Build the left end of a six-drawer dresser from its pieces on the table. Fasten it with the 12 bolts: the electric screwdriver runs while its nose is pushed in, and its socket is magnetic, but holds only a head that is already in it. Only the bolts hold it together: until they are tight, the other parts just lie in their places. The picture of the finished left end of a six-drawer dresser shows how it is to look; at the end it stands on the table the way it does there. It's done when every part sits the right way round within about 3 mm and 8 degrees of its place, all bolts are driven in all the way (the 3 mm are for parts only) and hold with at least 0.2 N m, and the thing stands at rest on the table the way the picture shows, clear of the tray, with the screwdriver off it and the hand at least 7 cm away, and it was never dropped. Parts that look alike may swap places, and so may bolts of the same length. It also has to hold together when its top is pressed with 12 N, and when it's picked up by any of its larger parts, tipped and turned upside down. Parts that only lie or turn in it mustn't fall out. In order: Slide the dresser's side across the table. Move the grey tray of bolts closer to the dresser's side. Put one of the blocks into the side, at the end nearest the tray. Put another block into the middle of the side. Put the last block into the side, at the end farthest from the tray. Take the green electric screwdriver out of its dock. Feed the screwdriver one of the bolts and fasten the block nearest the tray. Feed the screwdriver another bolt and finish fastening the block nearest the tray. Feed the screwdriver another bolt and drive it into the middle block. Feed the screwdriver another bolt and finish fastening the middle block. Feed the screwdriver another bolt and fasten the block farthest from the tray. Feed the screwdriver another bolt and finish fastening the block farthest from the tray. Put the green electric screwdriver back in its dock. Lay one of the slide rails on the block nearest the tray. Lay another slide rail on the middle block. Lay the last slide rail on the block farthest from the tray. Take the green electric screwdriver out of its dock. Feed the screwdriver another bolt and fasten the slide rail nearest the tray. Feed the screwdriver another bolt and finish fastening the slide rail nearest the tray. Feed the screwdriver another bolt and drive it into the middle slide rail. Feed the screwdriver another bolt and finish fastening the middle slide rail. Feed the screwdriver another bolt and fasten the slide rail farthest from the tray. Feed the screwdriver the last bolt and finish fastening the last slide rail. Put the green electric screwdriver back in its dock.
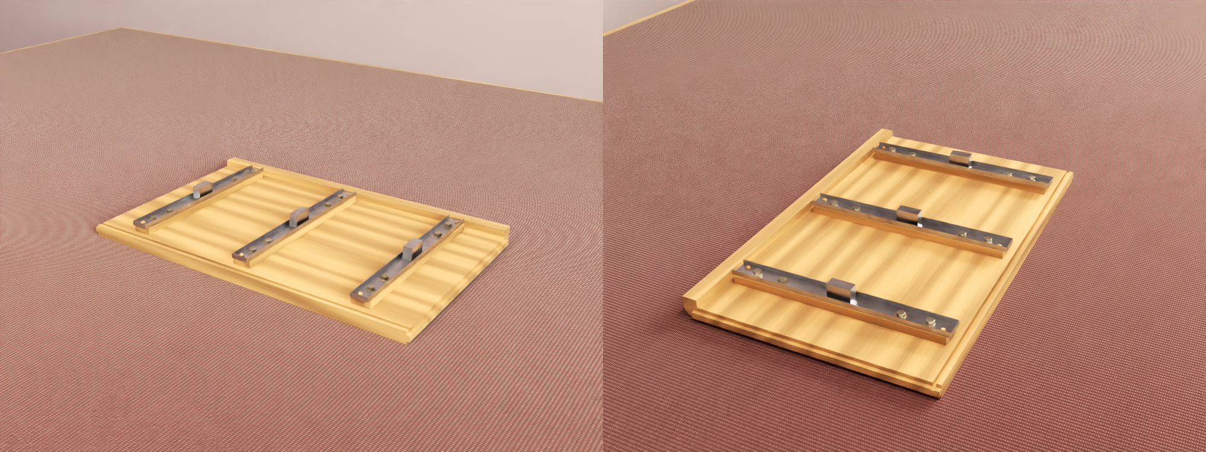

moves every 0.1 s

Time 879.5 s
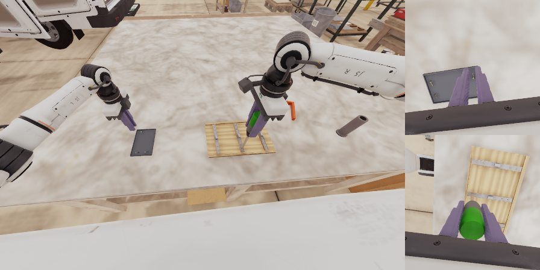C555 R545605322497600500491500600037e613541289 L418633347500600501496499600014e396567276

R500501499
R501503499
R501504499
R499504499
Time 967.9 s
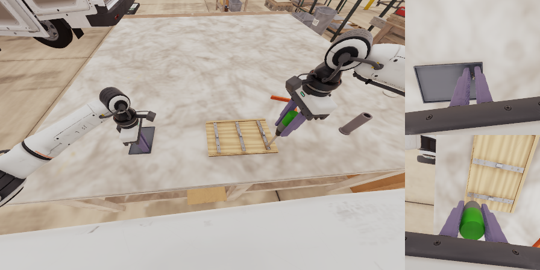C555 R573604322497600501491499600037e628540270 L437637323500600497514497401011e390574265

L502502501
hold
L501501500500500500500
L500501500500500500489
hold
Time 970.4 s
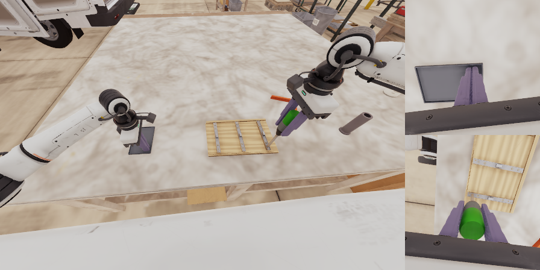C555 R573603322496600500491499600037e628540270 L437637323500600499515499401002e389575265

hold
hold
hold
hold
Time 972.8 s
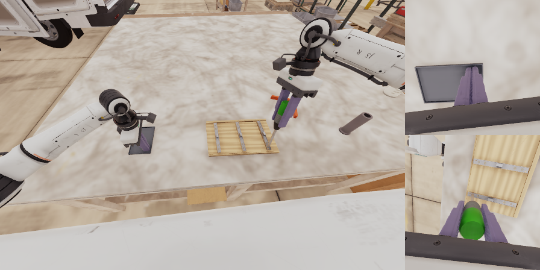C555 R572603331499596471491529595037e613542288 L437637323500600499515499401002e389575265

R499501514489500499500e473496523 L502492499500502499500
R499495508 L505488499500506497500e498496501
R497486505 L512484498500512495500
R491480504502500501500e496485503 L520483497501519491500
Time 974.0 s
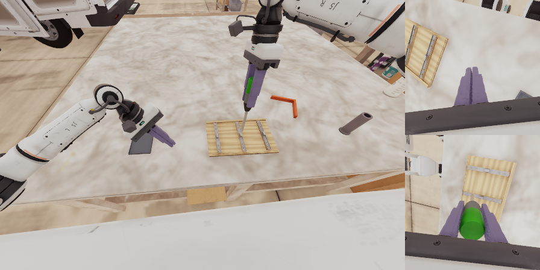C555 R538584338498598478491522597037e592526302 L473621320552586495425543449002e390576264

R454480503507500501500 L532488502525530479500
R454481503507500501500 L529487504527527479500
R454482503507500501500 L527486506529524480500
R453481503508500500500 L523485507532521481500
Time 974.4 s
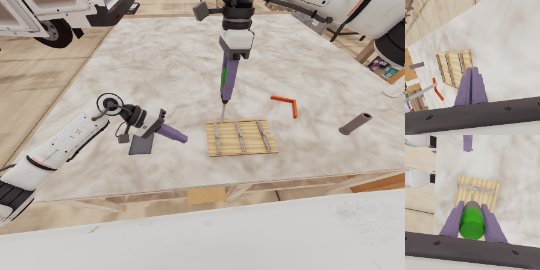C555 R517576339498599488491511599037e579520305 L486615321575566499434575506002e392583260

R455481502507500500500 L519485509534518483500
R458483500506500501500 L516486510535514484500
R467487500505500501500 L513488511536511486500
R478491501504500501500 L508491514538507487500e513523482
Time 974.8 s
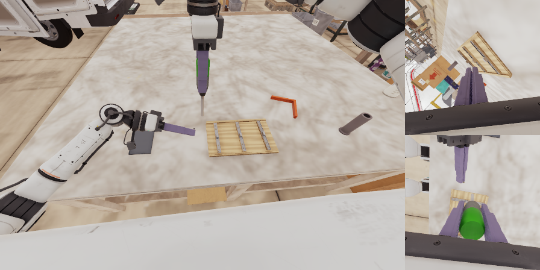C555 R499569339498600498491502600037e564515306 L493609325590543510460570559002e396591253

R488494501503500501500 L504494517540504489500
L499498519542500492500
R499499500 L496500519540497495500
L496502518535496496500
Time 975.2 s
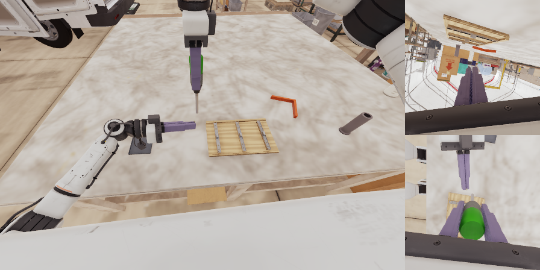C555 R496568340497600500491499600037e562514306 L493608332594519528468527591002e403600245

L498502516528496498500
L501501513519496500500
L503499508510497500500
L503498504504499500500
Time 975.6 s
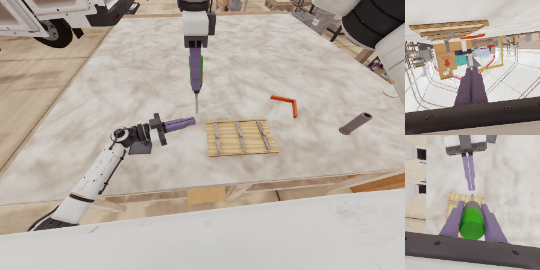C555 R496568340497600500491499600037e562514306 L493608338593507537463499593002e410605242

L503498502
hold
hold
hold
hold
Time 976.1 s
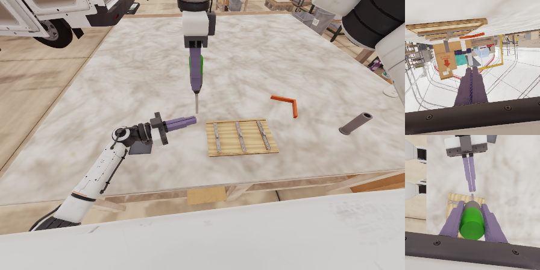C555 R496568340497600500491499600037e562515306 L494608339593507537463499593002e411605243

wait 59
L500499500500500500509
L502497500
L504494500
L505492500
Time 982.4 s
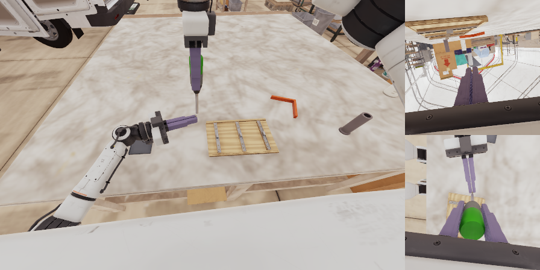C555 R496568340497600500491499600037e562515306 L495606339593507537463499593002e411605243

L504491500
L502492500
L501494500
L501495500
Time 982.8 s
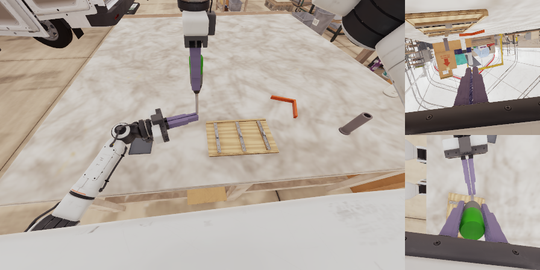C555 R496568340497600500491499600037e562515306 L496603339593507537463499593002e410604244

L501494500
L500492500
R500500500 L500492499501500499509
L500493500
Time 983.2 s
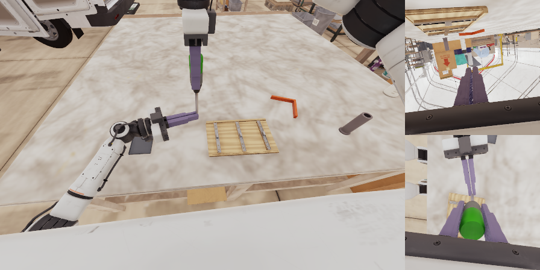C555 R496567340497600500491500600037e562514306 L496601339593507537463498593002e409604244

L500493500
hold
hold
hold
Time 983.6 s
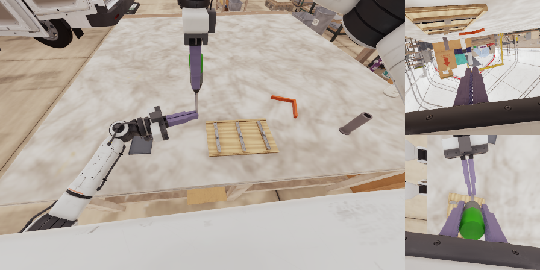C555 R495567340496600500491500600037e562514306 L496600339593507537463498593003e409603244

L500498500500500499500
hold
hold
L500497499
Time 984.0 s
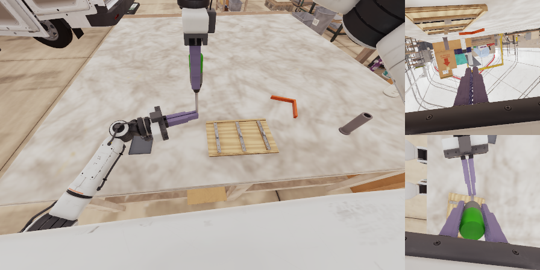C555 R495567340497600500491500600037e562514306 L496600339593507537463498593003e409603245

hold
hold
hold
L501498500
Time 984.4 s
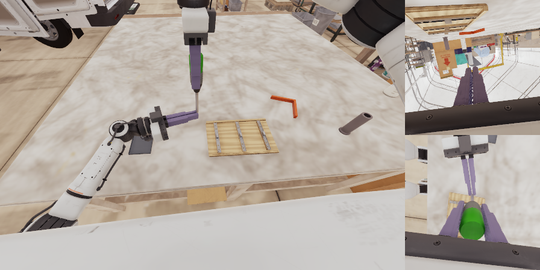C555 R496567340497600500491500600037e561514306 L496600339593507537463499593003e409603244

hold
L500499500
hold
hold
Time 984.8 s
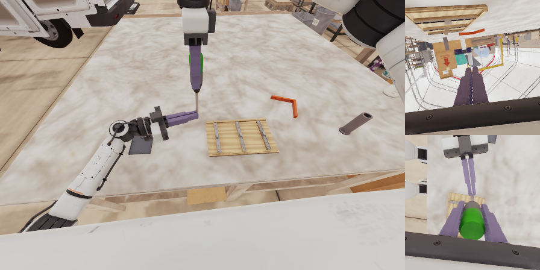C555 R496567340497600500491500600037e562514306 L496600339593507537463498593003e409603245

L500497500
hold
hold
hold
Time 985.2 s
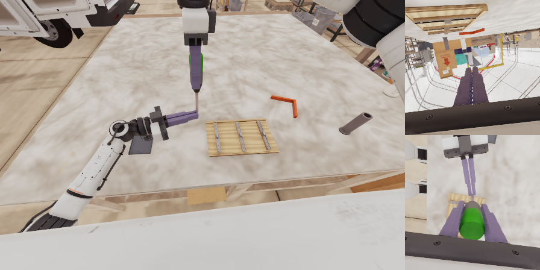C555 R496567340497600500491500600037e562514306 L496600339593507537463498593003e409603245

hold
hold
hold
hold
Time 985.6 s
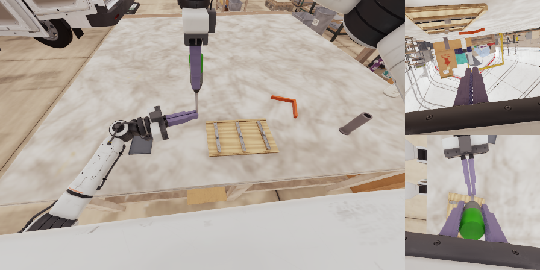C555 R496567340497600500491499600037e562514306 L496600339593506537463498593003e409603245

hold
L500498500
hold
L501502500
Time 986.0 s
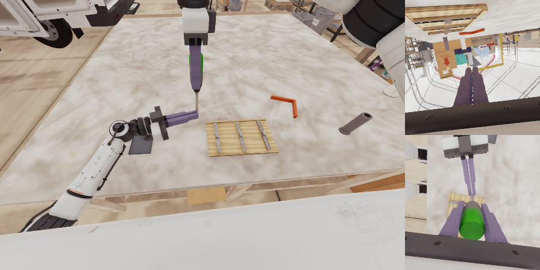C555 R496567340497600500491500600037e562514306 L496600339593507537463498593003e409603245

L501505500
L500504499
L500503499500500500514
L500502500500500500507
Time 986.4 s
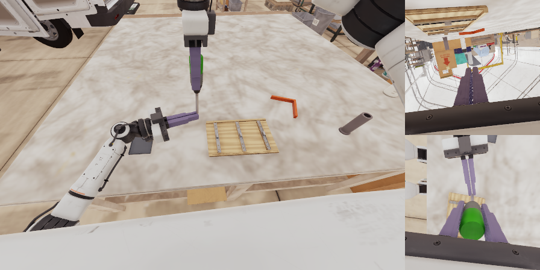C555 R496568340497600500491500600037e562514306 L496602339593506537463498593004e410604244

hold
L500501500500500500497
L500501499
L500501499500500500497
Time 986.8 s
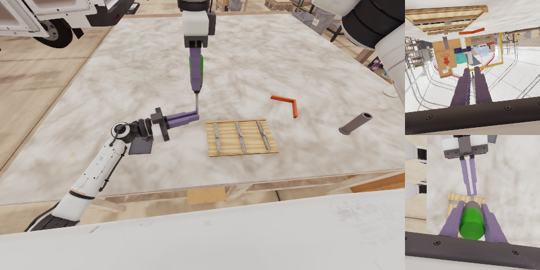C555 R496568340497600500491500600037e562515306 L496602339593506537463498593010e410604244

R500499500
L499503500500500501497
L499505500
R500498499 L500508500
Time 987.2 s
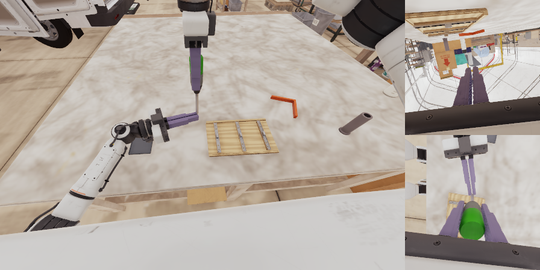C555 R496568340497600500491499600037e562515306 L496603339593507537463498593008e410604244

L501512499
L501511499
R500499500 L500507500
L500503500
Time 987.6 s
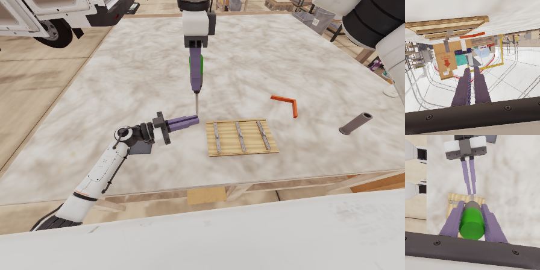C555 R496568340497600500491499600037e562514306 L496607339593507537463498593008e412605243

hold
hold
L500500500
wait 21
R503500501 L499500500
R508501501 L497499499
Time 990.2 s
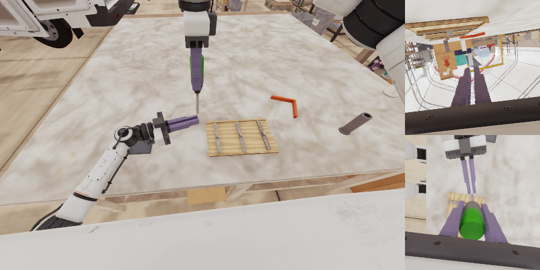C555 R497568340497600500491499600037e562515306 L496608339593507537463498593008e412605243

R516504503 L491499497
R524507505 L486499494
R532510507 L483498493
R539511508e532505496 L481498492e493500490
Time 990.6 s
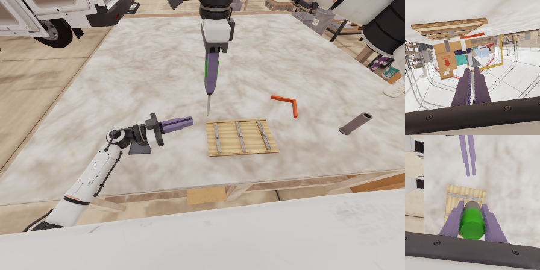C555 R509572342497600500491499600037e572517306 L489607336593507537463498593008e408604240

R543511509 L484499493
R544511509 L488499495
R545512508 L493499498
R545513508
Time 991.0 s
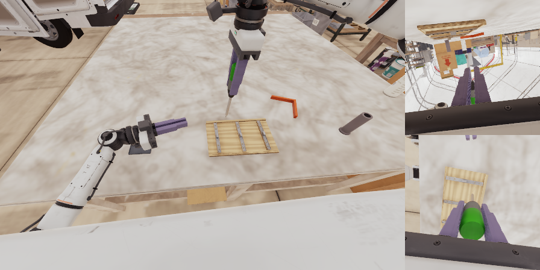C555 R528578346496600500491499600037e587520303 L485607334593507537463498593008e406604237

R545513508
R545513509
R544514509
R544514510
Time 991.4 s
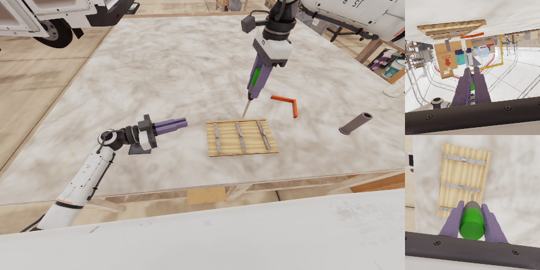C555 R548585350496600500491499600037e600525297 L485607334593507537463498593008e406604237

R543513510e519505488
R543512510
R537510509
R529510506
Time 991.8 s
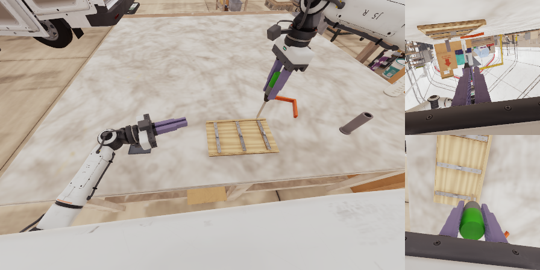C555 R566590355496600500491499600037e608528292 L485606334593507537463498593008e406604238

R520508504
R512506502
R505504501
R501502501
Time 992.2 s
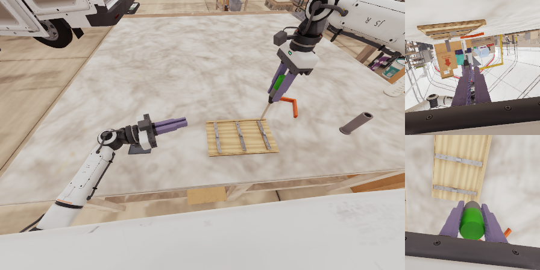C555 R571593355497600500491499600037e610529291 L485606334593507537463498593008e406604238

R500500500
hold
R500499500
hold
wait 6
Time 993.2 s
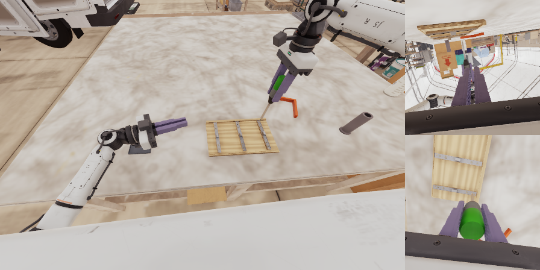C555 R571593356497600500491499600037e610530291 L485606334593507537463498593008e406604238

hold
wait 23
R500501500
R501505500
R501509499
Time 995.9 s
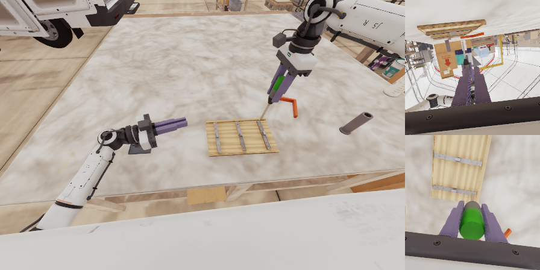C555 R571595356497600500491499600037e610530291 L485606334593507537463498593008e406604238

R501511498
R501508499
R500504500
R500502500
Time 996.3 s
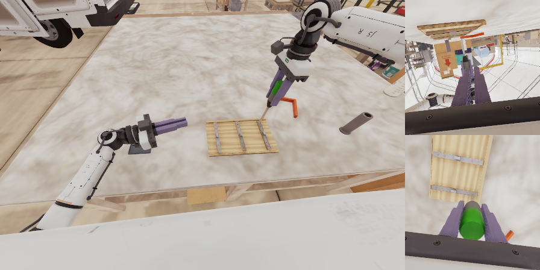C555 R571599355497600500491499600037e611532291 L485606334593507537463498593008e406604238

R500502500
R500501500
hold
hold
R500499499
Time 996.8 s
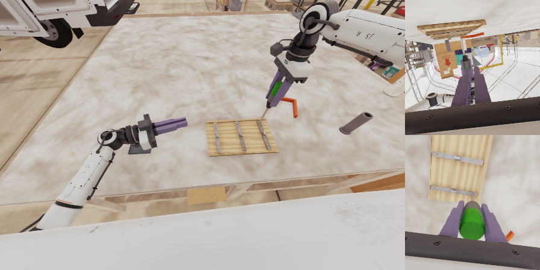C555 R571600355497600500491499600037e611532291 L485606334593507537463498593008e406604238

hold
R500499500
hold
hold
R500501499
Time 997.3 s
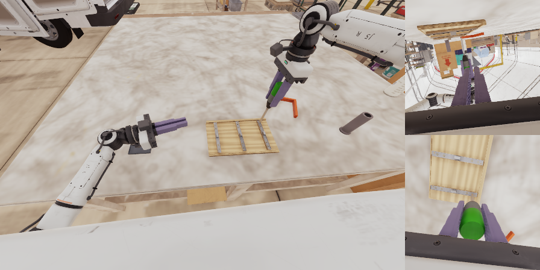C555 R571600355497600500491499600037e611532291 L485606334593507537463498593008e406604238

R500504499
R500506499
R500505499
R500506499
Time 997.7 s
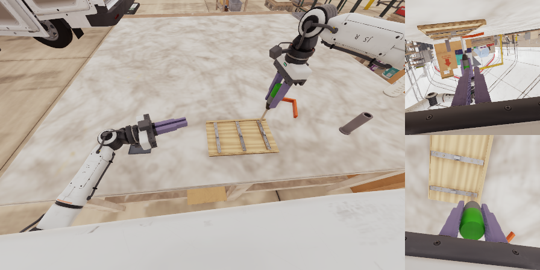C555 R571601355497600501491499600037e611533291 L485606334593507537463498593008e406604238

hold
hold
R501504498
hold
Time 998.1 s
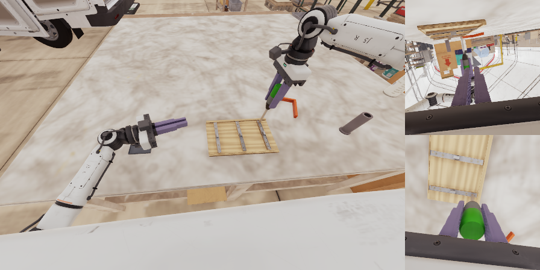C555 R571602355497600502491498600037e611533290 L485606334593507537463498593008e406604238

hold
hold
hold
R501504499
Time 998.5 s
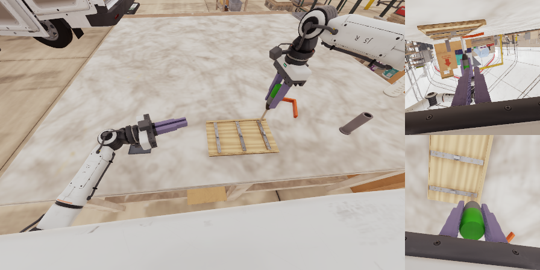C555 R571602355496600501491498600037e611533290 L485606334593507537463498593008e406604238

R501504499499500500500
hold
Re500512501
hold
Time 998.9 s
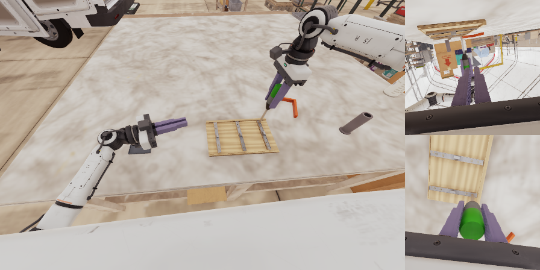C555 R571601355496600501491499600037e611535290 L485606334593507537463498593008e406604238

R501505499
R501505499
R500505499
hold
